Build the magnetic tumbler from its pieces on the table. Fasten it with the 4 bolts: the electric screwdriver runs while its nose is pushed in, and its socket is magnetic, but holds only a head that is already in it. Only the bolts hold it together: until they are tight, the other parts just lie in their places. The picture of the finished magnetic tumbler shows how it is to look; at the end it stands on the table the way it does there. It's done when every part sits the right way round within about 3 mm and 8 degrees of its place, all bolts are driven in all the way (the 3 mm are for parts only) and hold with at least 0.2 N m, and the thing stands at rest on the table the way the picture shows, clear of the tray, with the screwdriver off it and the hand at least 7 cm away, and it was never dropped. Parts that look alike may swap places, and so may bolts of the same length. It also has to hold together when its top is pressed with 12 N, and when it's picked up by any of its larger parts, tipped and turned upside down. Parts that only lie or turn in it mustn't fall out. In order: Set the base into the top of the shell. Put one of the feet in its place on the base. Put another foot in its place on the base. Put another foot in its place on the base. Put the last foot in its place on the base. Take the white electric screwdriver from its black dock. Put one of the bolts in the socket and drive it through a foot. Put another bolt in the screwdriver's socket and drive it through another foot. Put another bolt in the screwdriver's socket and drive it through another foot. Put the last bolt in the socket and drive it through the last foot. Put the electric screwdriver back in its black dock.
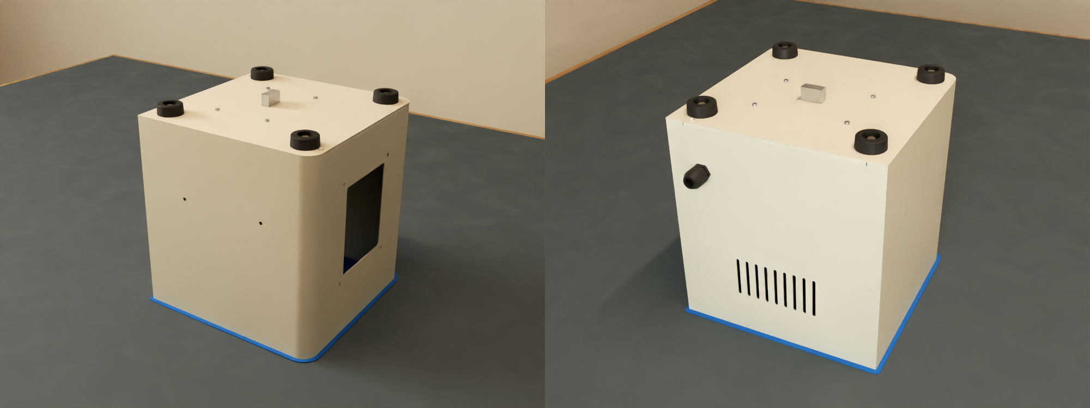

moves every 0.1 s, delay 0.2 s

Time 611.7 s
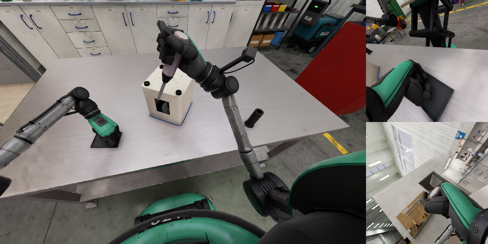C553 R486525322419464453466463587000t536565602i520536570m505535571r491530568l479528567e565599262 L422626311491598483413500549003t517466606i518439608m506457574r490460566l478461559e399567254

Rt498507495 L500499500
hold
hold
Rr499510480
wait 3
L500500499t500501500
L500503499
L500504499
L500504499
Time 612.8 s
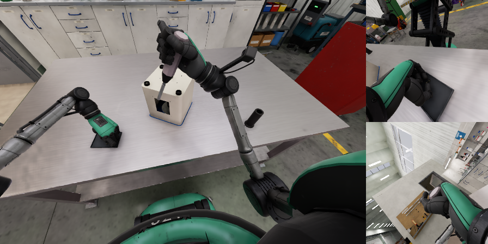C553 R486525322419464453466463587000t536566601i520536570m505535571r491530568l479528567e565599262 L422626311491598483413500549004t518467606i518439607m506457574r490460566l478461559e399567254

hold
Li500500501
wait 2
Lt500499501i500501501
Lt500499500i500501500
Lt500496499i500503499m500500498r500500498l501500499
Lt501494498i501506498m500500497r500500497l501500497
Lt500494498m500500497
